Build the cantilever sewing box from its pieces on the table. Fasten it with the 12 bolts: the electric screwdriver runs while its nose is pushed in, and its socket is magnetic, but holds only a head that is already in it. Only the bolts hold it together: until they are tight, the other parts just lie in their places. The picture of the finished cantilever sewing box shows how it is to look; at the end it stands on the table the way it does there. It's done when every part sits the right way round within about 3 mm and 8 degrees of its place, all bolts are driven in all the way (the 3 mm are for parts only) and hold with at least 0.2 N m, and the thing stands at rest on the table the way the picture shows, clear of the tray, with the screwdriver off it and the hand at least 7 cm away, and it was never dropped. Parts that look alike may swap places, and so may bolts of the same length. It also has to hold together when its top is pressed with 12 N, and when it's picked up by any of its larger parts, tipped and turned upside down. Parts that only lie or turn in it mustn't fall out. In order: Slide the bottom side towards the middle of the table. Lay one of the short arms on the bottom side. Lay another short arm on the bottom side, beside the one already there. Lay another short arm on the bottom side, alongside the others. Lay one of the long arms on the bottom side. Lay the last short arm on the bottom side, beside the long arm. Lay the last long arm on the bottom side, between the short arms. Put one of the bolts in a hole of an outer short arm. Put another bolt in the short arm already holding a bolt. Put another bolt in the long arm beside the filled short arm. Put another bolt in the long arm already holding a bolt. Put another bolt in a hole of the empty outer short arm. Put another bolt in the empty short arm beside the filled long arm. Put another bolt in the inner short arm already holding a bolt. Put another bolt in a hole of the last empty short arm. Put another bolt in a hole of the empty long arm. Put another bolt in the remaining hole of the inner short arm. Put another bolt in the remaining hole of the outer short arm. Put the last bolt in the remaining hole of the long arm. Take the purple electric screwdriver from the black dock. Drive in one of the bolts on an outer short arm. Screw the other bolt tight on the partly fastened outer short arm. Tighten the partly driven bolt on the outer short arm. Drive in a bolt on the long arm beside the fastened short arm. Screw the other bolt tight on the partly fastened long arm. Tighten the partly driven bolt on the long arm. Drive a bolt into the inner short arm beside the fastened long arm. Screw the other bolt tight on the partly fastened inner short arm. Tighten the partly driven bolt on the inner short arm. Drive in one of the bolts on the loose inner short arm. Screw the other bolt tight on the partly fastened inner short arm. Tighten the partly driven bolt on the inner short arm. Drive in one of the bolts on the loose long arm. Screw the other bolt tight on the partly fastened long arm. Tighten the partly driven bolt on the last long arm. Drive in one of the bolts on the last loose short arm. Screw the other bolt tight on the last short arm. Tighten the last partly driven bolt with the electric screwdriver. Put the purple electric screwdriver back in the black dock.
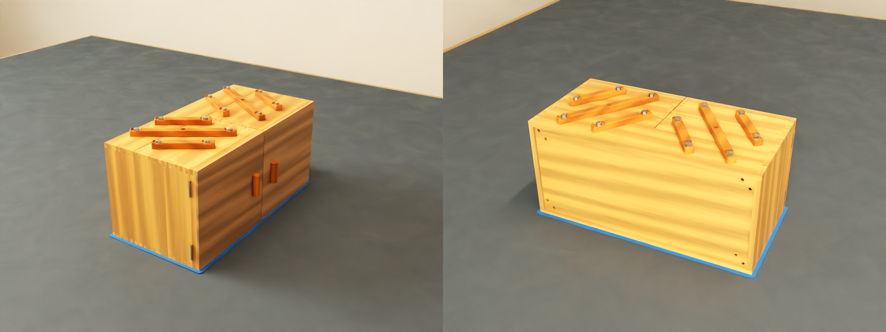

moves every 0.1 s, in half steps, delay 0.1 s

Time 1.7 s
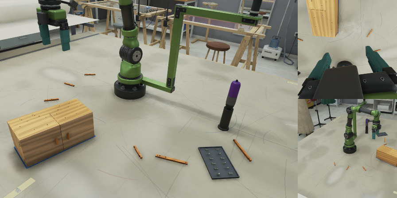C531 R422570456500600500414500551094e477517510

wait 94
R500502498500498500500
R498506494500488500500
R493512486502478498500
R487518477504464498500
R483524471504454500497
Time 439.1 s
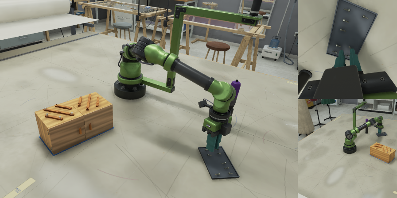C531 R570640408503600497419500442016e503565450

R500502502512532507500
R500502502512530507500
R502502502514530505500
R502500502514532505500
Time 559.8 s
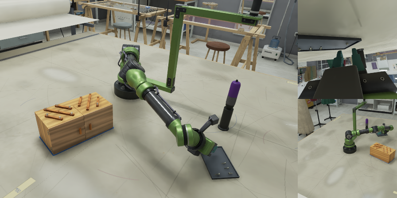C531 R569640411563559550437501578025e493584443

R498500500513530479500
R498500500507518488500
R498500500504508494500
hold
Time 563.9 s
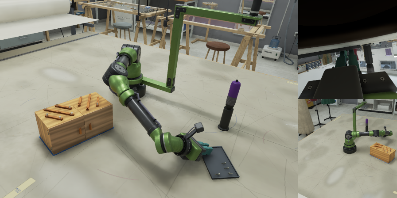C531 R568643410579545542453500588011e478589443

hold
R500502500500500500489
hold
hold
hold
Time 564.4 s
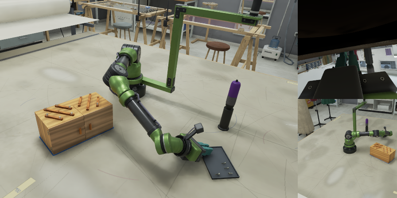C531 R568644410579545542453500588011e478589443

hold
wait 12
R498490500498502502500
R492474500498504504500
R472458503496512508500
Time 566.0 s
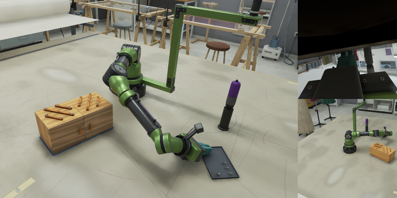C531 R568643410579545541453500588006e477589443

R450454511493520514500
R435460513493526518500
R427470516493530520500e426412550
R425478518495532522500
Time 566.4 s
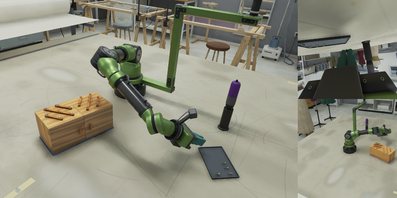C531 R559634412579554529466500594006e465573448

R429478520495532522500
R433478519497530522500
R435476517499530524500
R433478513499532524500
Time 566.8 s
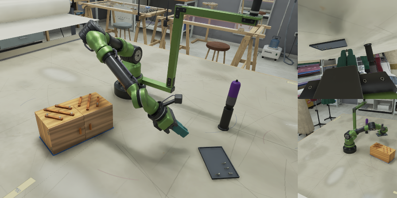C531 R543629416573567508489500599006e454554461

R430482512501532524500
R428482512503532522500e513434567
R428478512503530522500
R430476512505530524500
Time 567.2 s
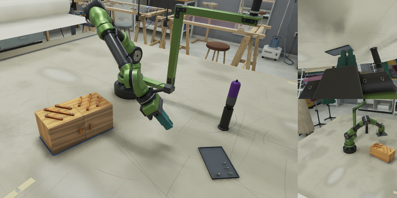C531 R528625419561579492513500599006e456537476

R432476509507532524500
R434478509507532522500
R434480511509532522500
R430480512511530521500
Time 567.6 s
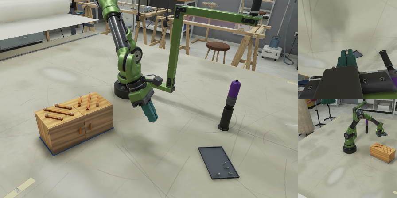C531 R514620421544588483536500593006e465525490

R428478510511530521500
R428476510511532519500
R432478511513532519500
R432480511515532519500
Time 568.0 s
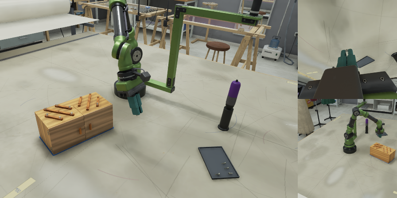C531 R499615423526595482557500582006e473520499

R432480511517532517500
R430478512517532517500
R426478512517532517500
R426480512519532515500
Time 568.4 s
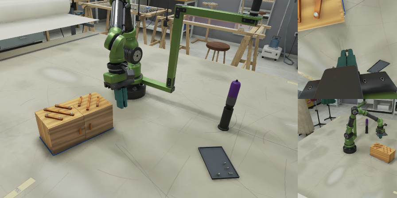C531 R484611426510599489575500566006e476519501

R428480512521532513500
R428482510521530511500e475510481
R426484510521530511500
R425486512521532511500
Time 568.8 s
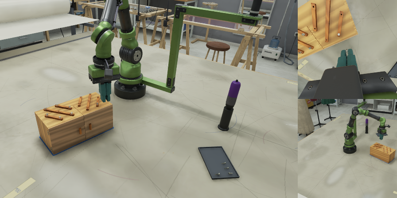C531 R468606428499600503588500547006e473520498

R426484512520532509500
R426490512522530507500
R428500512522530505500
R446514507516522503500
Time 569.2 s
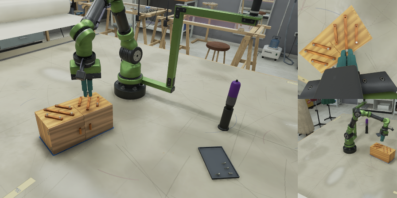C531 R452603431496598519597500525006e468523492

R470524504508512504500
R488520501
R496510500
R500502500500500500500
